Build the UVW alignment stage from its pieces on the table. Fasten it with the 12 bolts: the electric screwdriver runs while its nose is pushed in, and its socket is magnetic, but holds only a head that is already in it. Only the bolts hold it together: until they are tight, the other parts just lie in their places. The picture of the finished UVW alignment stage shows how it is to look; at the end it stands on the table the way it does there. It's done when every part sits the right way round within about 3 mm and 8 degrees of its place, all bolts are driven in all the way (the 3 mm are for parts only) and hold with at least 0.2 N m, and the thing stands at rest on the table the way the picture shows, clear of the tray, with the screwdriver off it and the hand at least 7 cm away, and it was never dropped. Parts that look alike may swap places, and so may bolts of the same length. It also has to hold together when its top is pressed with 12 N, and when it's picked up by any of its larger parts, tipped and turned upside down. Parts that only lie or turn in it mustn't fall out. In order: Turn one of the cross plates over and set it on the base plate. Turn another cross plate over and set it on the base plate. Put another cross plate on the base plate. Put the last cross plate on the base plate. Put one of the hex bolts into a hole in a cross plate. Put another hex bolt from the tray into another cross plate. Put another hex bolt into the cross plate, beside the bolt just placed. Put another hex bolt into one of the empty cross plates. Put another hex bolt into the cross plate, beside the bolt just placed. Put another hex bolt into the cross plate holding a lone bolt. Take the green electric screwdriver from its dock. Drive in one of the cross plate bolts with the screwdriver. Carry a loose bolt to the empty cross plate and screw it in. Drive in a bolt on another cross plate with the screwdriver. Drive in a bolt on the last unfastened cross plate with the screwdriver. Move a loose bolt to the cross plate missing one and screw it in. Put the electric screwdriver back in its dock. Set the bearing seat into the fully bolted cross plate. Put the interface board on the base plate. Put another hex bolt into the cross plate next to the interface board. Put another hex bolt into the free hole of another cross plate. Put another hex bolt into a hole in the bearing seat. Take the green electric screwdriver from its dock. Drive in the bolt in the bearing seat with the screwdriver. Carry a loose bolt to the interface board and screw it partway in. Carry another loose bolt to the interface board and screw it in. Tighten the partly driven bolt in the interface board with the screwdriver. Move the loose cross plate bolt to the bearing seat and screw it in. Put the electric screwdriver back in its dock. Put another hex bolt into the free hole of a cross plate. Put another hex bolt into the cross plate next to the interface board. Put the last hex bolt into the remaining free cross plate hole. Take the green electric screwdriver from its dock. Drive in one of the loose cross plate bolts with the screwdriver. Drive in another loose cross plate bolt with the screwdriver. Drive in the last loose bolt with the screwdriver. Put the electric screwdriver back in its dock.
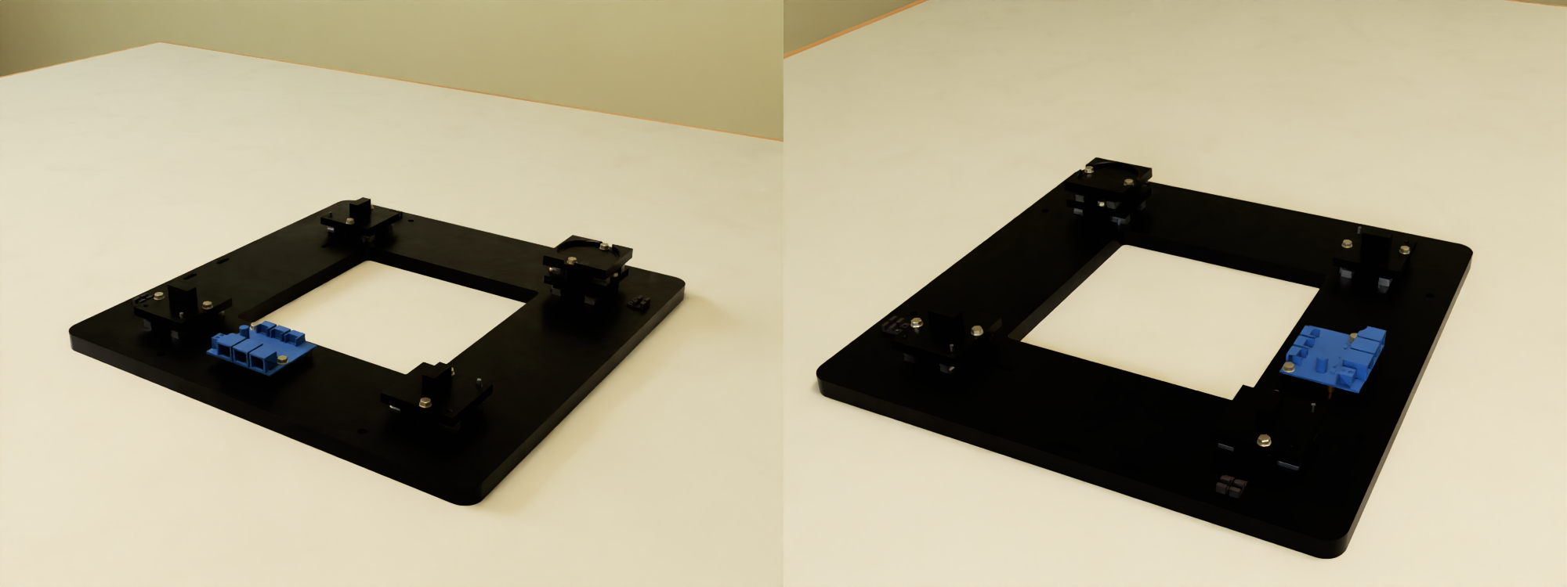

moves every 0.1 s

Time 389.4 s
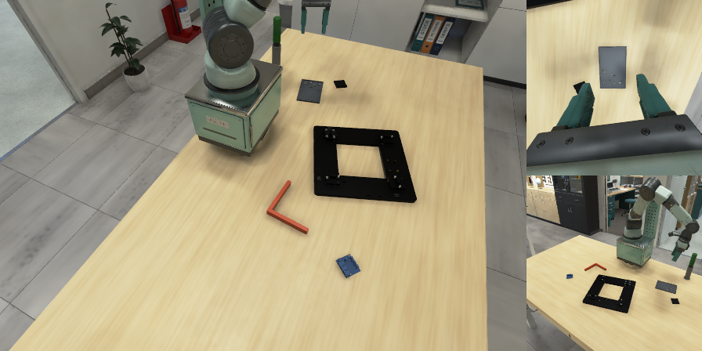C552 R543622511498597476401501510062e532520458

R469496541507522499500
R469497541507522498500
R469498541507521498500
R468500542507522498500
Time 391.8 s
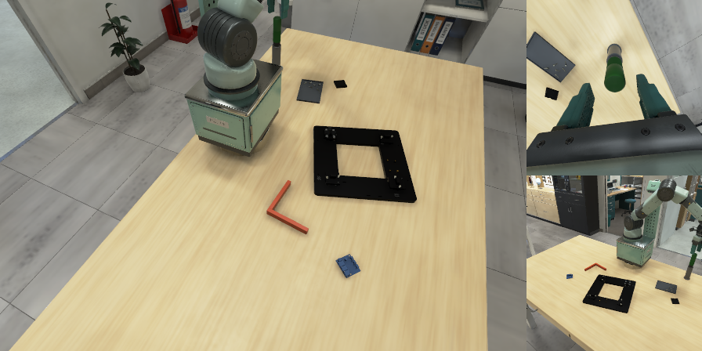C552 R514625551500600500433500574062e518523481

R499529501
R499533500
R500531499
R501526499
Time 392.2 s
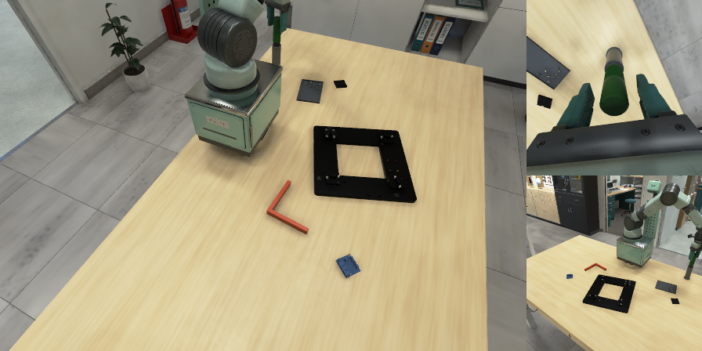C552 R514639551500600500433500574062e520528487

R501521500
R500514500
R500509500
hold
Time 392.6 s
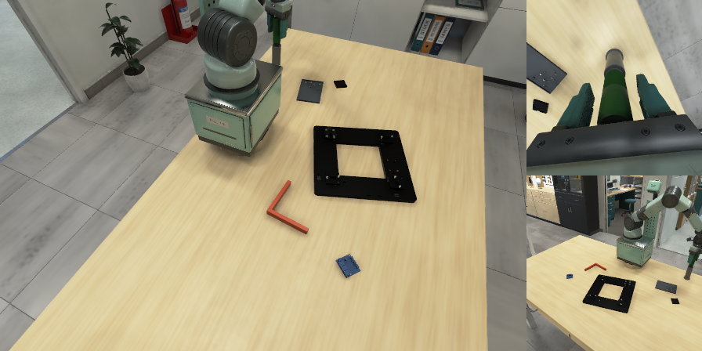C552 R514644551500600500433500574062e521531490

hold
R501500500500500500460
R500500500500500500460
R500500500500500500460
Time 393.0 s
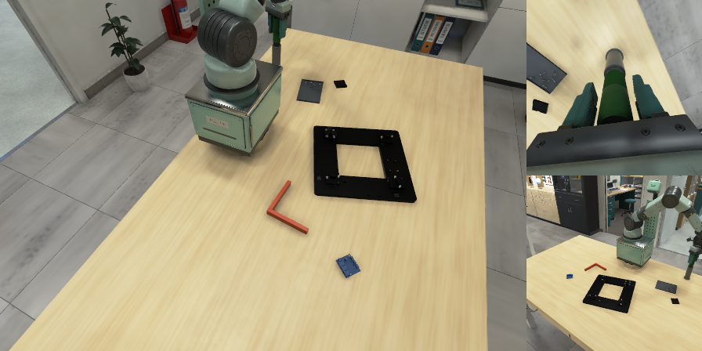C552 R514644551500600500433500574045e521532490

R500500500500500500460
R500500500500500500462
hold
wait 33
R500496500
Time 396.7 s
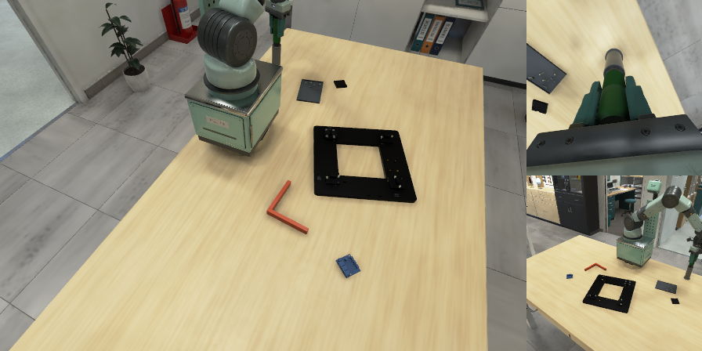C552 R514644551500600500433499574034e521532490

R500489500
R500475501
R501459502
R501451501
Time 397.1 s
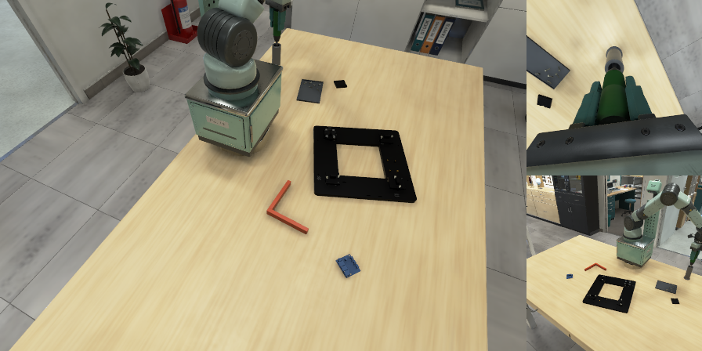C552 R514635551500600500433500574034e520527486

R500448500
R502451497500501500500e494482480
R505451495500502500500
R513466484500504500500
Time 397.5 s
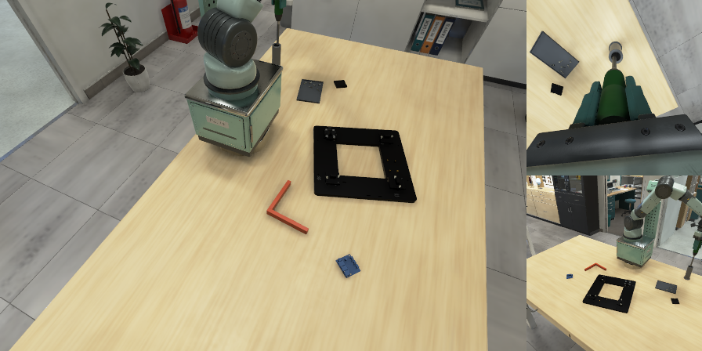C552 R515614550500600500434500575034e516518477

R524483470500507500500
R532497461500509500500
R535502460500510500500
R535504461499510500500
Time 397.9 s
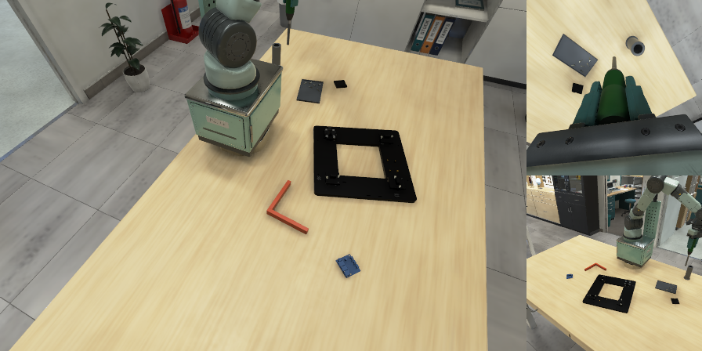C552 R527610535500600501443499582034e516512464

R535505460499510500500
R533505461500510500500
R533504460500510500500
R533504461499510500500
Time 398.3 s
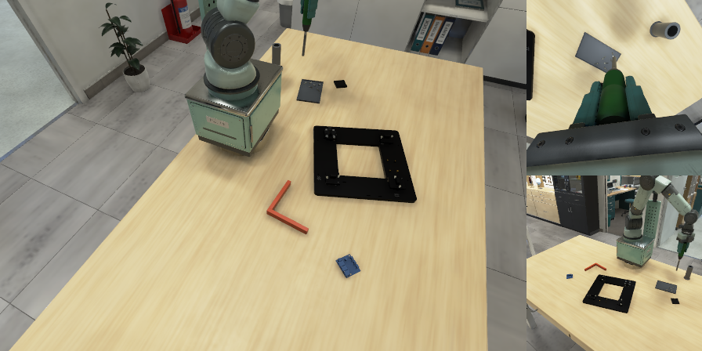C552 R541612518499600500456499590034e516509454

R534506460499510499500
R534506460500510499500
R533505461500509500500e508500480
R535505460500510500500
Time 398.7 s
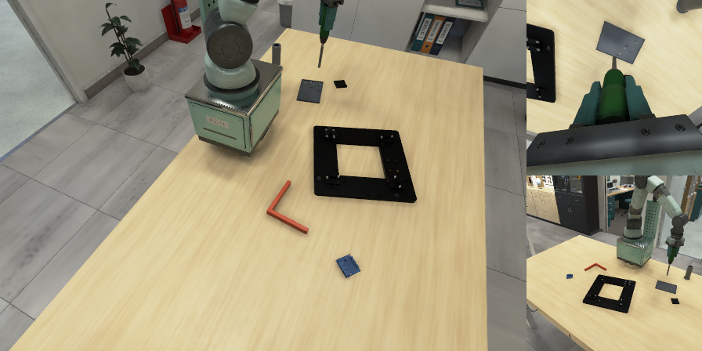C552 R555615501500600500469500595034e518508446

R535506459500510500500
R533506461500509500500
R534506461500509500500
R534506462499510500500
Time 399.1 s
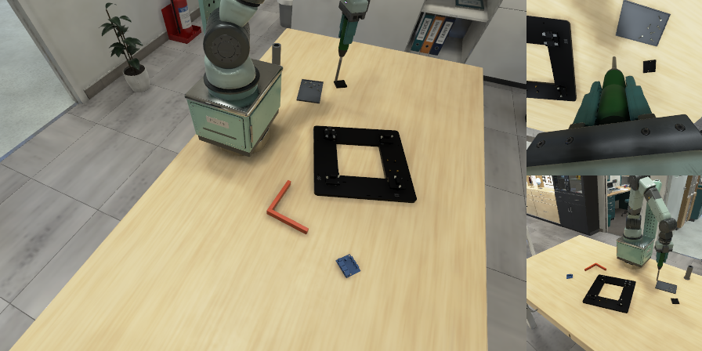C552 R570618483500600500483499599034e522510439

R534507462499510500500
R534508461500510499500
R534509460500510499500
R534509460500510500500
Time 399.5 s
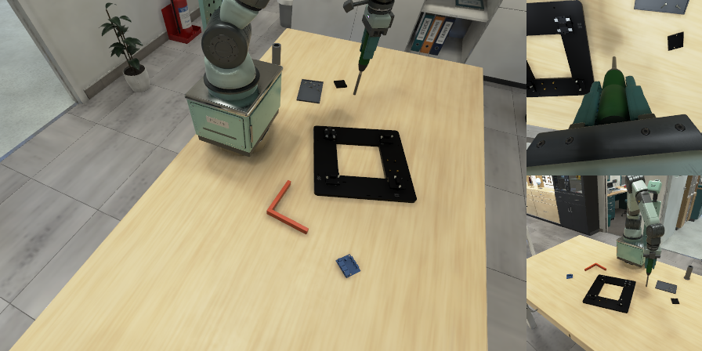C552 R584622466500600500499500600034e529513433

R533509462500509500500
R533510460500510500500
R533511461500510499500
R533511462500509499500
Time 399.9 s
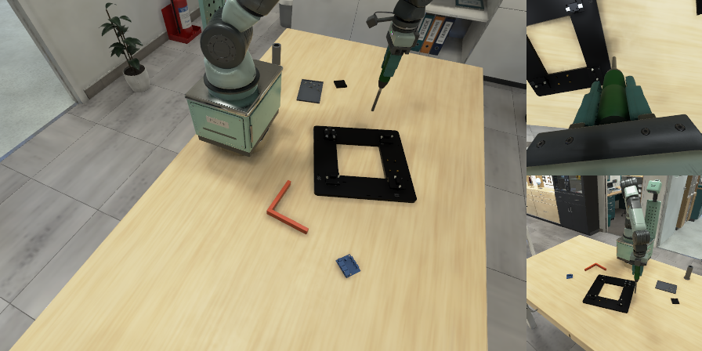C552 R598627449500600500513500599034e536520426

R533512462500509500500
R531512464500509500500
R528512466499508500500e517521484
R520511477499506499500
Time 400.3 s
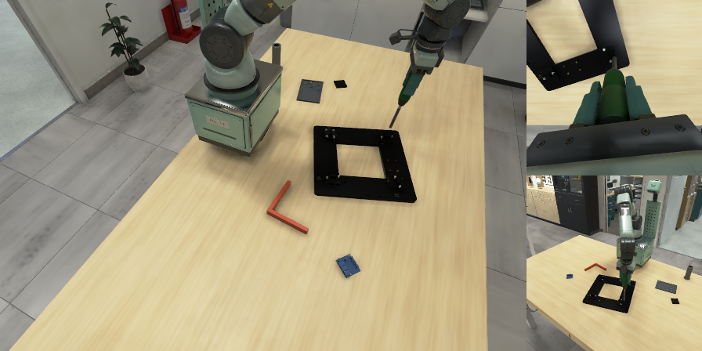C552 R611632433499600500526500597034e544529420

R511510488500503499500
R504506497
hold
R500500500
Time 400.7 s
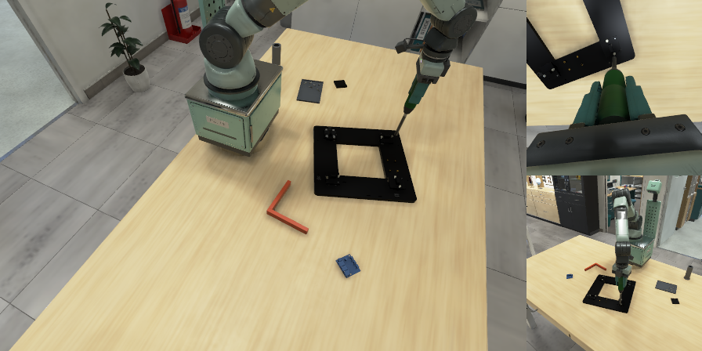C552 R614635430500600500528500596034e547532418

hold
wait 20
R498501501
R495503502
R495504502
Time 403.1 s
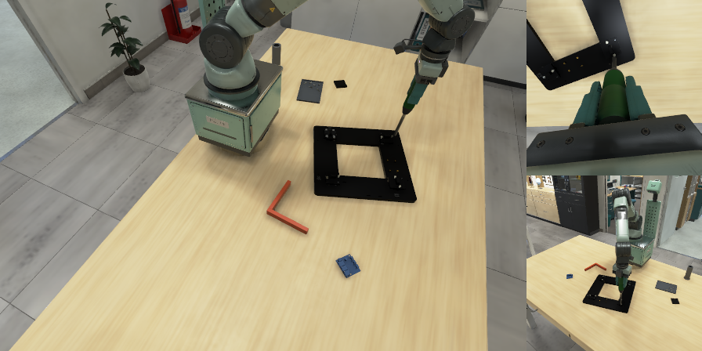C552 R613636430500600500528500596034e546531418

R498503501
R500502501
R500502501
R500502501
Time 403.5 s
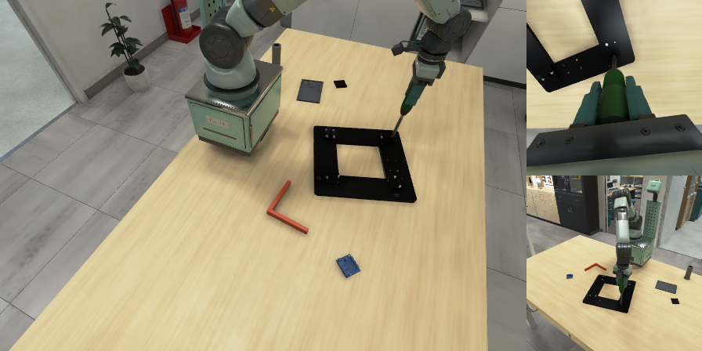C552 R613637431500600500528500596034e547532418

R500502501
hold
R499502501
hold
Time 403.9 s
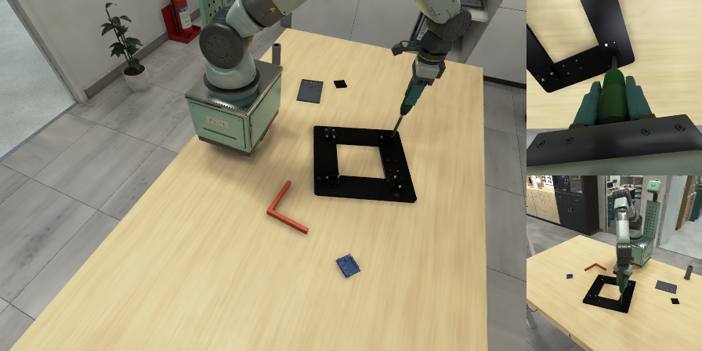C552 R612638431500600500528500596034e547532418

hold
R499503500
R499505501
R499506501
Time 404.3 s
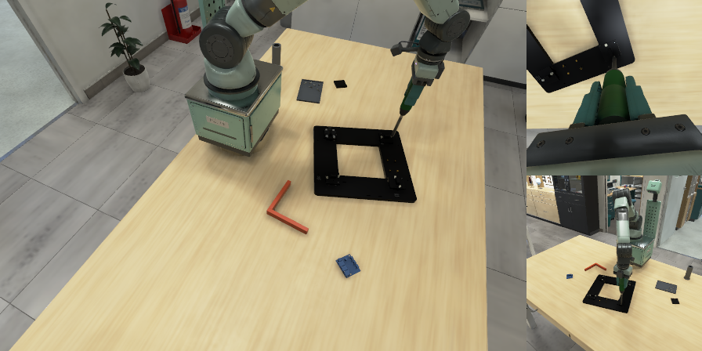C552 R612638431500600500528500596034e547532419

R499507500
hold
R500506500
hold
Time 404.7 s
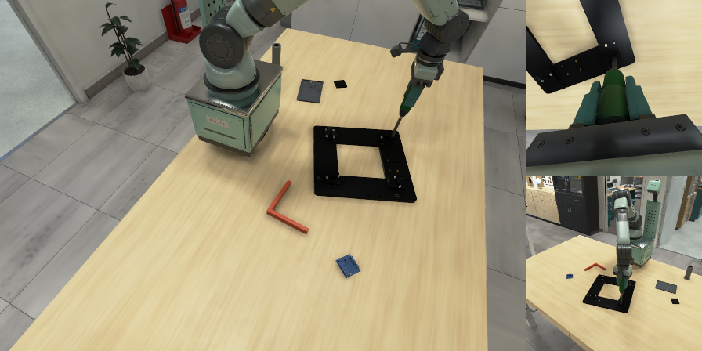C552 R612639431500600500528500596034e547532419

hold
hold
hold
R500504500
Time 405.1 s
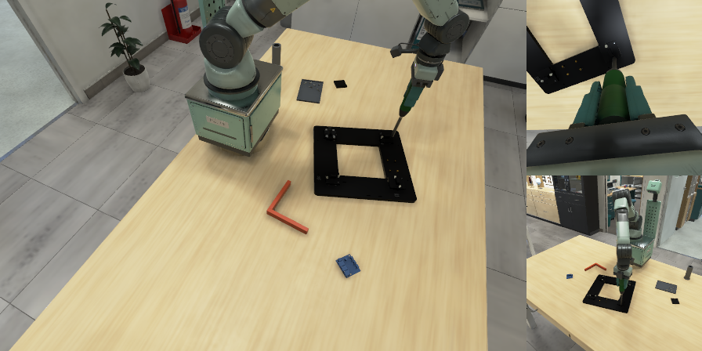C552 R612639431500600500528500596034e547532419

hold
hold
R500505501
hold
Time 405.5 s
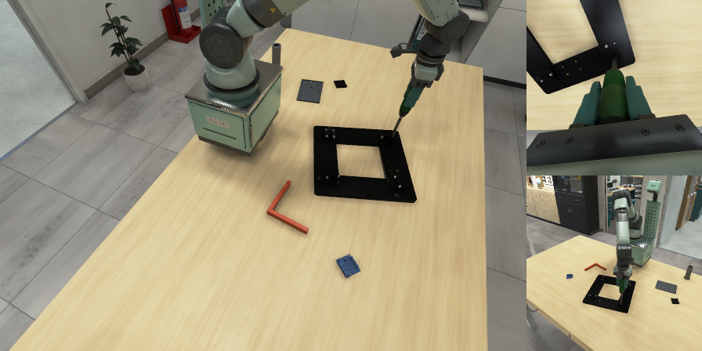C552 R612639431500600500528500596034e548533419

hold
hold
R499505500
hold
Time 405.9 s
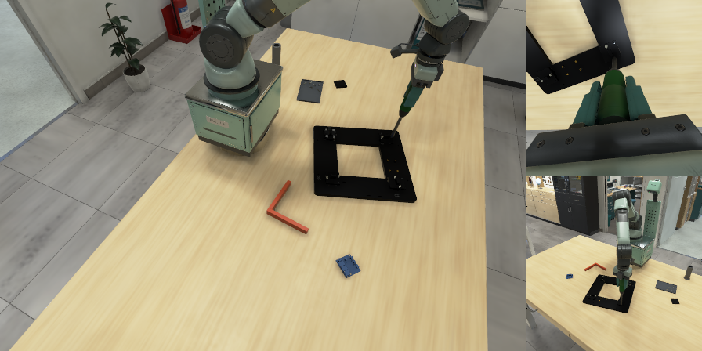C552 R612639431500600500528500596034e548533419

hold
hold
hold
hold
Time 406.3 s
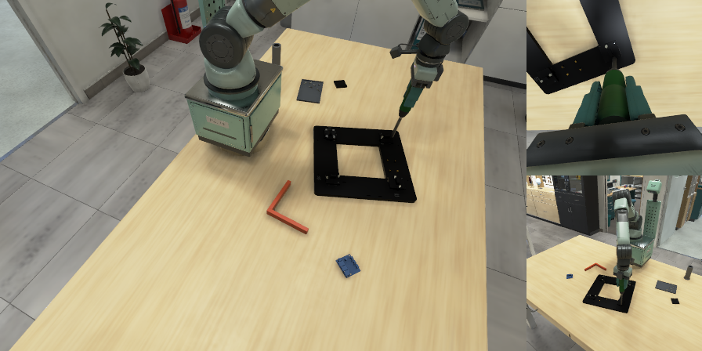C552 R612640431500600500528500596034e548533419

hold
hold
hold
hold
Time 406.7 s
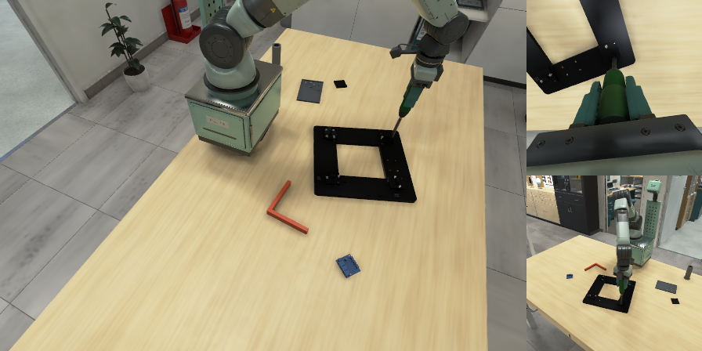C552 R612640431500600500528500596034e548533419

hold
R500505501
hold
hold
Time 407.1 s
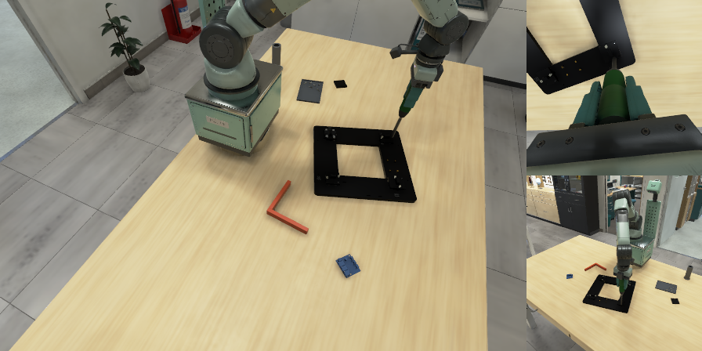C552 R612640431500600500528500596034e548533419

R500504500
hold
hold
hold
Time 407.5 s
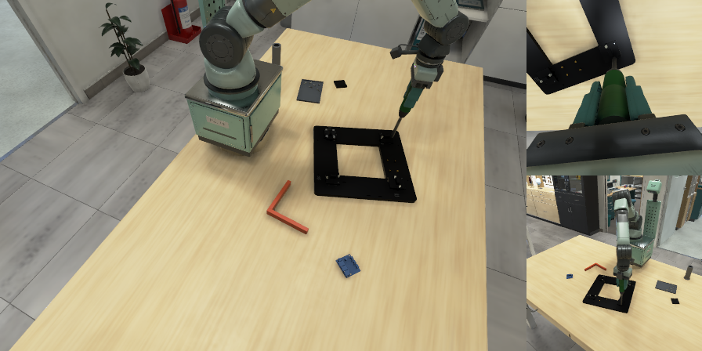C552 R612640431500600500528500596034e548533419

R499505500
hold
hold
hold
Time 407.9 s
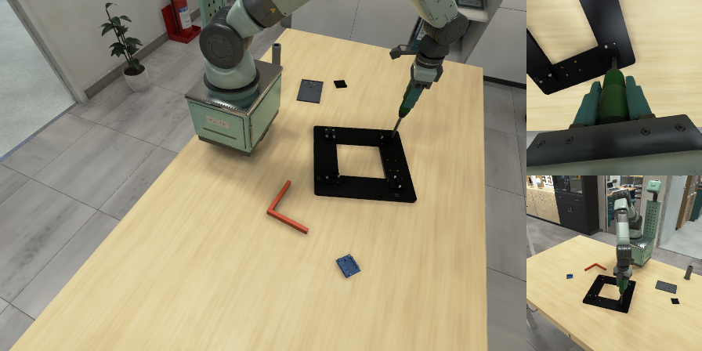C552 R612640431500600500528500596034e548533418

hold
hold
hold
hold
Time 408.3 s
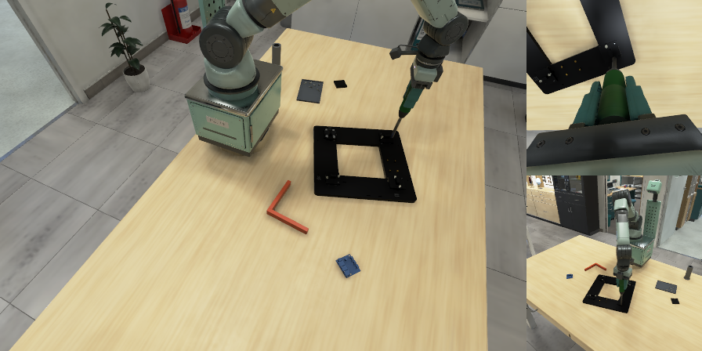C552 R612640431500600500527500596034e548533418

hold
hold
hold
hold
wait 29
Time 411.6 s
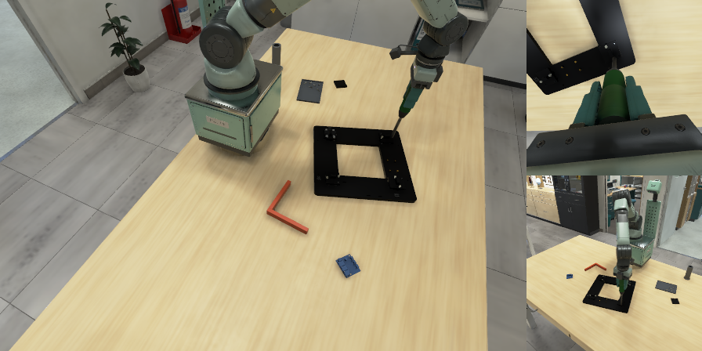C552 R612640431500600500528500596034e548533418

hold
hold
hold
hold
